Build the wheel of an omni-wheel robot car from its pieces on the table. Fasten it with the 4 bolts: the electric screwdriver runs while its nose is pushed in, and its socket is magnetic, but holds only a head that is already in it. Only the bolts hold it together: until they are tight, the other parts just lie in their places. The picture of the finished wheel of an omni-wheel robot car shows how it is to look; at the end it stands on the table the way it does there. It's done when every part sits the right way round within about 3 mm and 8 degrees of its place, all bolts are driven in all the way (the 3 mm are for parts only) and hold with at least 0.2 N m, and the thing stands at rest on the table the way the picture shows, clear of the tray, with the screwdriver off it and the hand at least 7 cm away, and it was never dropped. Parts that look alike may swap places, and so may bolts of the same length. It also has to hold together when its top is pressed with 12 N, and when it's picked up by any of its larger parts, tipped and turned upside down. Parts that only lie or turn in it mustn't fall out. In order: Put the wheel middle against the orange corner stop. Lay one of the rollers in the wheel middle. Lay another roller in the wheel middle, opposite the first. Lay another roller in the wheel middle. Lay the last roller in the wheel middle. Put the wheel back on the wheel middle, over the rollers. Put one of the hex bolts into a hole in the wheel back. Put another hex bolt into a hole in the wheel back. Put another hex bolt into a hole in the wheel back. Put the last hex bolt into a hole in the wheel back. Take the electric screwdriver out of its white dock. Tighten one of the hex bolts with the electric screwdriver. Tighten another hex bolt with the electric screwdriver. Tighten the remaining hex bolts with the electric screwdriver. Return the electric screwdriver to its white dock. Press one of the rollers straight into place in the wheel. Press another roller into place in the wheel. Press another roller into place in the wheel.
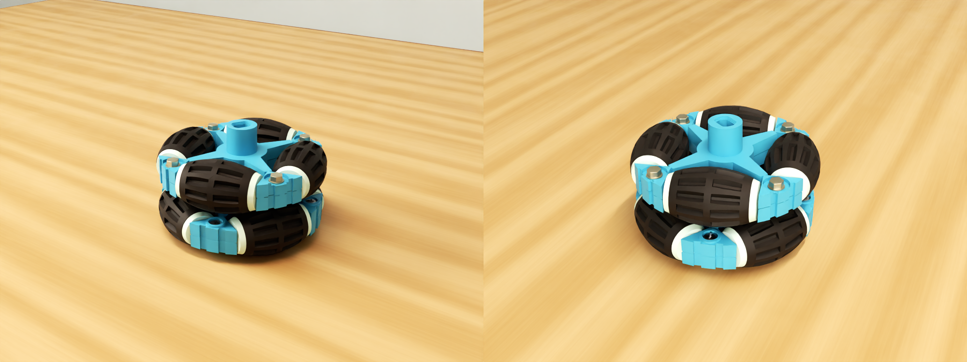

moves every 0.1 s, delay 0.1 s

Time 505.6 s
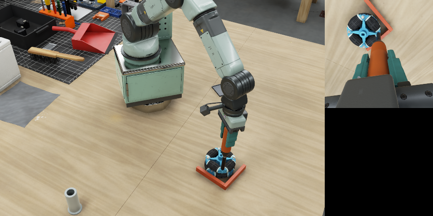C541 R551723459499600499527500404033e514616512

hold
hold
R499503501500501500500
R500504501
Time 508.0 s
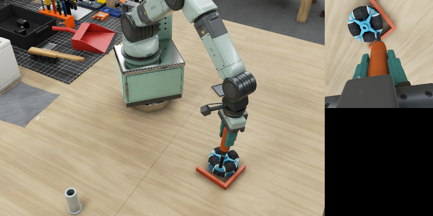C541 R550723460496600503527504404033e514617511

hold
hold
hold
hold
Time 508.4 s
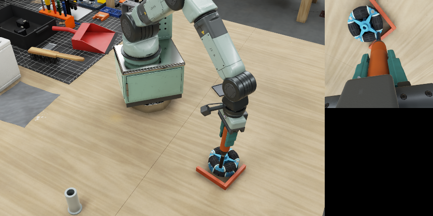C541 R550723460496600503527504404033e514617511

hold
hold
hold
hold
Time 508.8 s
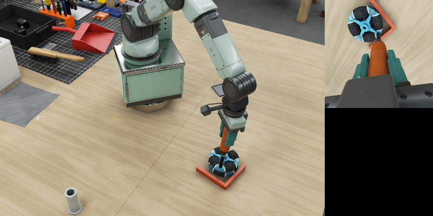C541 R550723460496600503527504404033e514617511

hold
hold
hold
hold
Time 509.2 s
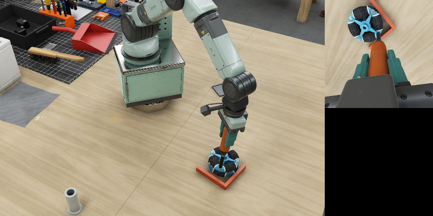C541 R550723460496600503527504404033e514617511

hold
hold
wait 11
R499501501499500499500
R499499503498500499500
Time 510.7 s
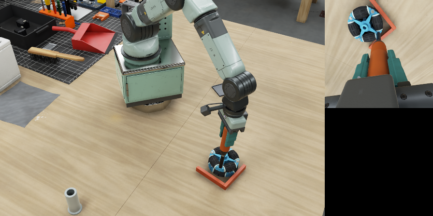C541 R550723460496600503527504404033e514617511

R499498506496500499500
R501498507495500500500
R502498509494500501500
R504498511492500502500
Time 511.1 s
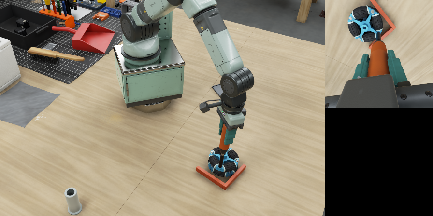C541 R550723462497600498527499404033e514614515

R505499513492500503500
R506500512492500504500
R505501511493500504500
R505502511492500504500
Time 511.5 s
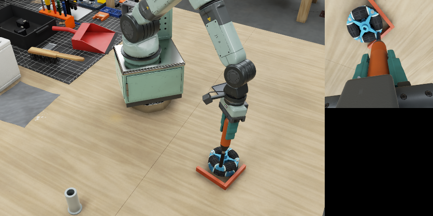C541 R552723467492599486528489405033e519611523

R504504511492500504500
R504505510491500504500
R503506509492500504500
R503505509493500504500
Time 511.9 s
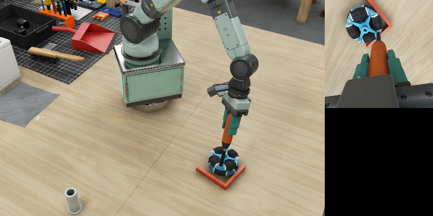C541 R554723471487596475528480406033e526610532

R502504508494500503500
R501503505496500503500
R500499503
R499493503
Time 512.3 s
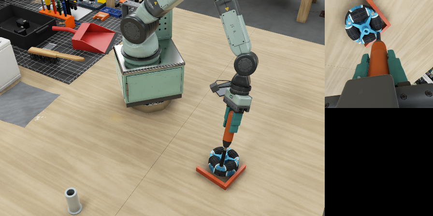C541 R556725474483592465530471409033e532611538

R500487502
R501484501
R501487499
R501494500499500500500
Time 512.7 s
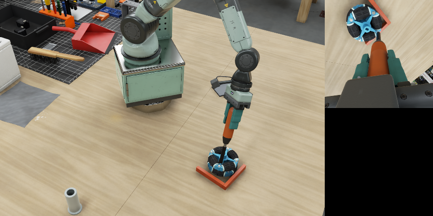C541 R556721475482592465530471409033e530608540

hold
hold
hold
hold
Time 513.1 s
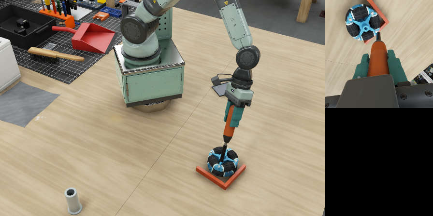C541 R556719475482592465530471409033e530608540

hold
hold
hold
hold
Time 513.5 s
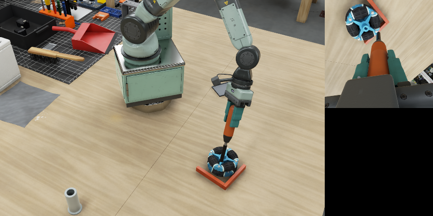C541 R556719475482592465530471409033e530608540

hold
hold
hold
hold
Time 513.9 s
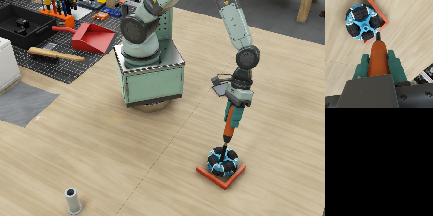C541 R556719475482592465530471409033e530608540

hold
hold
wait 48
R498498500502500499500
R493497501506500498500
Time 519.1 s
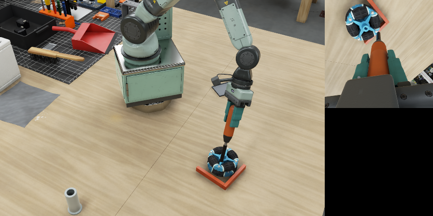C541 R556719475482592465530471409033e530608540

R486495502511499495500
R479492504517499492500
R476492505520499491500
R477495506519498492500
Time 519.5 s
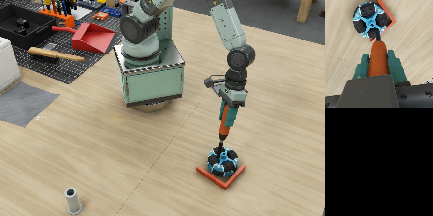C541 R552718476487596476529480406033e519604533

R484501505514498494500
R493507502507499496500
R498508500
hold
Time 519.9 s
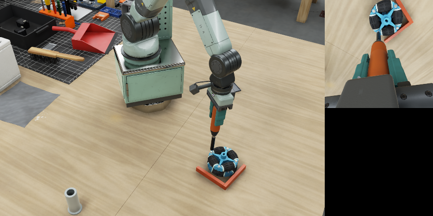C541 R543718478498600499530500405033e509604525

hold
R500499500
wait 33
R500500500
R499502500
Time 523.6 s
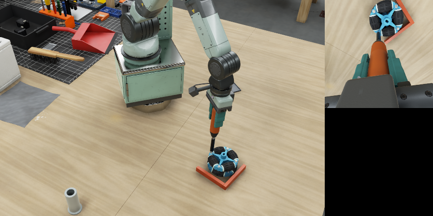C541 R543719478498600499530500405033e509604525

R499504500
R499504500500501500500
R500504500
R500504500
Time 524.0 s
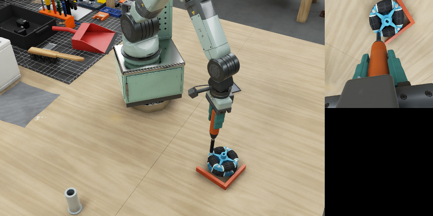C541 R543721478499600500529500404033e509605524

R500504500
R500504500
hold
hold
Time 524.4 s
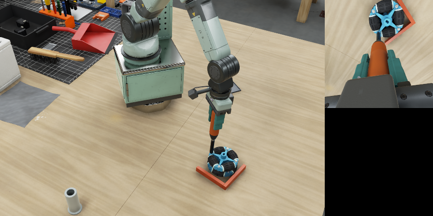C541 R543722478498600500529500404033e510605523

hold
R499503500500501500500
hold
R500503500
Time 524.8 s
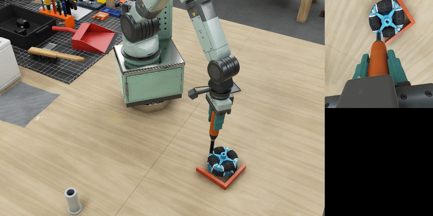C541 R543722478499600500529500404033e510605523

hold
R500503500
R500503500
hold
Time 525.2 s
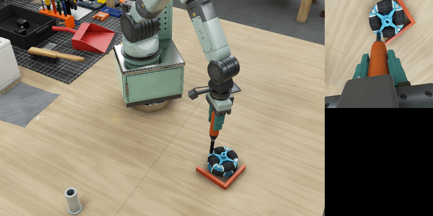C541 R543722478498600500528500404033e510605523

R500503500
hold
R499503500
R499504500500501500500
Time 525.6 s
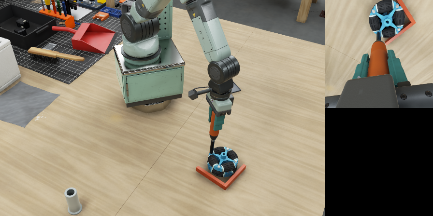C541 R543723478498600500528500404033e510606523

hold
R500503501
hold
hold
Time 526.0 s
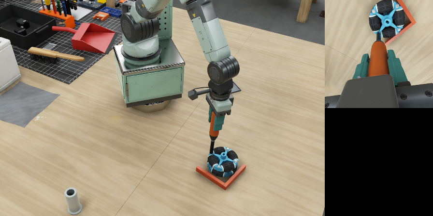C541 R543723478498600500528500404033e510606523

R499504500
hold
hold
hold
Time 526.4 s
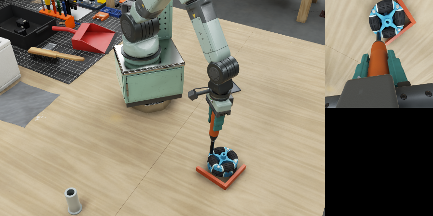C541 R543723478499600500528500404033e510606523

hold
hold
R500503500500501500500
R500504500
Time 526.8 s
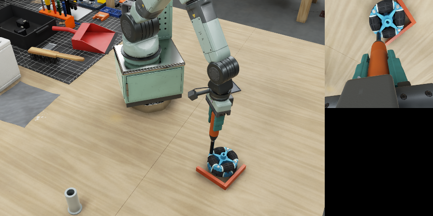C541 R543723478499600500528500404033e510606523

hold
hold
hold
hold
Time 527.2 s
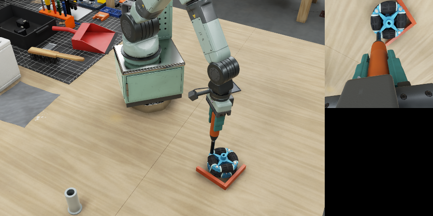C541 R543724478499600500528501404033e510606522

hold
R500499500500500500500
hold
hold
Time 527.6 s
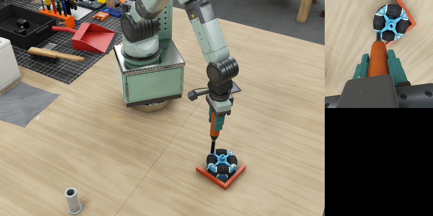C541 R544723478500600501528501404033e509606522

hold
hold
hold
hold
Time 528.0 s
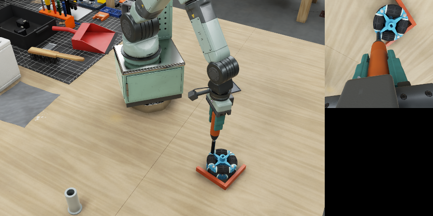C541 R544723478500600501528501404033e509606522

hold
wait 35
R500501501
R502499503499500501500
R505498507499500502500
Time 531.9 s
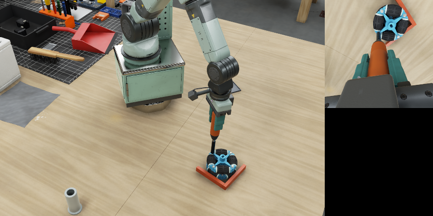C541 R544723478500600501528501404033e509606522

R511498513
R516498518
R520498518
R519499514
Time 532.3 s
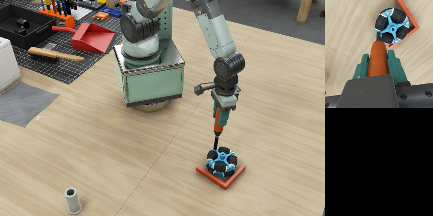C541 R549723484498600499528500404033e513605526

R515499507501500500500
R510499501503500500500
R507500494505500500500
R503500489507500500500
